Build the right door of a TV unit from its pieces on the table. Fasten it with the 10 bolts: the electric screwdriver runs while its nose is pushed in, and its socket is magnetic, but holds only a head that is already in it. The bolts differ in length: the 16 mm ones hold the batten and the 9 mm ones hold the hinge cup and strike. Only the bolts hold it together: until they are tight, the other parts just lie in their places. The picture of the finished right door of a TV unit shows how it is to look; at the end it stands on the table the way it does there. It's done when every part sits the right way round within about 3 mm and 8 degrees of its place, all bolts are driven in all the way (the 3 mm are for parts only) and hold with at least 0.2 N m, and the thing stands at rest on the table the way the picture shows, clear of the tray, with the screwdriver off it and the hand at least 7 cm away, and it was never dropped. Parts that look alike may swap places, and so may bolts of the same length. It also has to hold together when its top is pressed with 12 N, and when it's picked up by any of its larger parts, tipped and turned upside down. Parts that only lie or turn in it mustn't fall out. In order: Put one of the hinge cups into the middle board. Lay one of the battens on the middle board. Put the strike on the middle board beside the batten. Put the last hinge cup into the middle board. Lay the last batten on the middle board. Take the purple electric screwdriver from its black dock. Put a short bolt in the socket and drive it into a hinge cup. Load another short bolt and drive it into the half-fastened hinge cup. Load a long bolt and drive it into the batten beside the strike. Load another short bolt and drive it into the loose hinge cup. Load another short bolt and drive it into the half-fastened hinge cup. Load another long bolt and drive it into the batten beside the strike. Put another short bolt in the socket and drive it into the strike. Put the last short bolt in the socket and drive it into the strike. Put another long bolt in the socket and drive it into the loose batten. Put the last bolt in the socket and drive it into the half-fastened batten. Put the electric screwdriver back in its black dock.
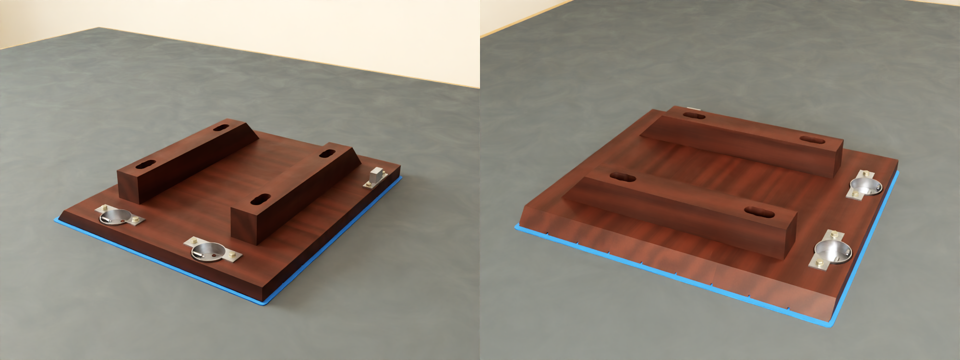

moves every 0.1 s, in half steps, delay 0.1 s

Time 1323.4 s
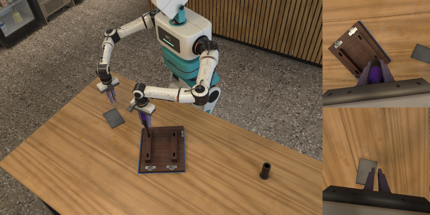C547 R387847590500600501582499557013e393775664 L446832525499600499415500553031e520766511

hold
hold
hold
hold
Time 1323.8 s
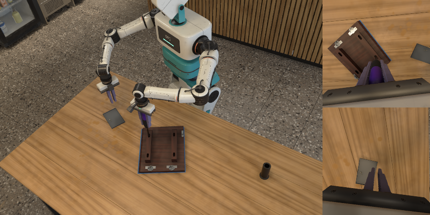C547 R387847590500600501582499557013e393775664 L446832525499600499415500553031e520766511

hold
hold
hold
hold
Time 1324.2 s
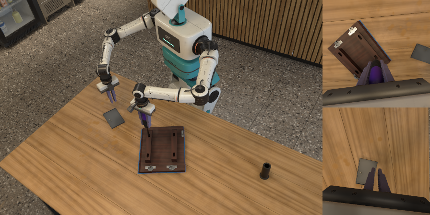C547 R387847590500600501582499557013e393775664 L446832525499600499415500553031e520766511

hold
hold
hold
hold
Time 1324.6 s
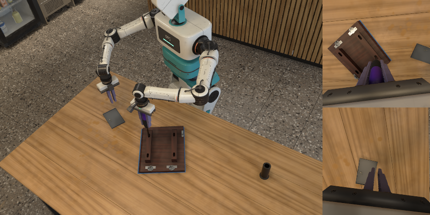C547 R387847590500600501582499557013e393775664 L446832525499600499415500553031e520766511

hold
hold
hold
hold
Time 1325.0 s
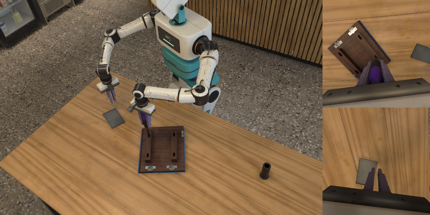C547 R387847590500600501582499557013e393775664 L446832525499600499415500553031e520766511

L502506500
L501498502
L501494502
L502494500
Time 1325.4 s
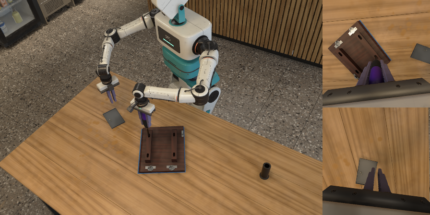C547 R387847590500600501582499557013e393775664 L446831525499600500415500553031e520766511

L500492500
hold
hold
L500500500
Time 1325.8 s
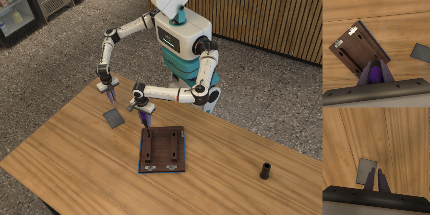C547 R387847590500600501582499557013e393775664 L446830525500600500415500553031e519765511

L500504500
L502506500
L502506499
L502504499
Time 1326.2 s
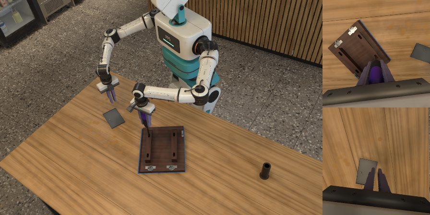C547 R387847590500600501582499557013e393775664 L446831525500600500415500553031e520766511

L500504500
L500504502
hold
L500500500
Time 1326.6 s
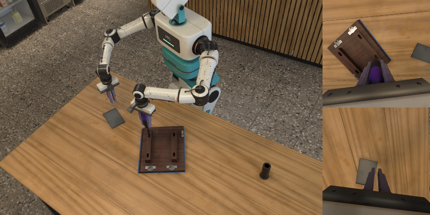C547 R387847590500600501582499557013e393775664 L446833525500600500415500553031e520766511

L500502500
L500504500
hold
hold
